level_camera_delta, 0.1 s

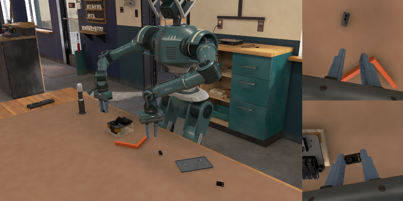R -292 621 1633, 0 100 0, -78 0 63, 28. L -15 637 1320, 0 100 1, -97 0 -26, 27. Base. Camera 722, -1 33 94, 100 3 0

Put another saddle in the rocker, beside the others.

R511492484500481500472 L530519470499506499500 B500500500
